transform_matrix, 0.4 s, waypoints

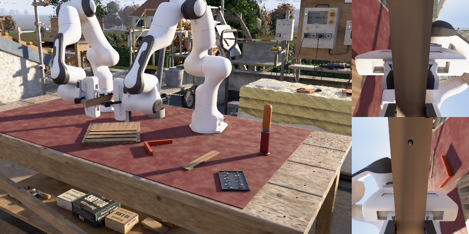R 440 1 951, 0 100 0, -1 0 -100, 33. L 406 23 951, 0 -100 0, 1 0 100, 33. Camera 1625 1195 1341, -80 -52 -28, -55 84 1
right matrix: 1.000 -0.006 0.001 0.440 -0.001 -0.001 1.000 0.001 -0.006 -1.000 -0.001 0.951; gripper: 0.033
left matrix: 1.000 0.010 0.003 0.406 0.003 -0.003 -1.000 0.023 -0.010 1.000 -0.003 0.951; gripper: 0.033

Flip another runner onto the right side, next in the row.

right matrix: 1.000 -0.004 0.001 0.440 -0.001 -0.002 1.000 0.001 -0.004 -1.000 -0.002 0.951; gripper: 0.050
left matrix: 1.000 0.009 0.003 0.405 0.003 -0.002 -1.000 0.023 -0.009 1.000 -0.002 0.951; gripper: 0.023
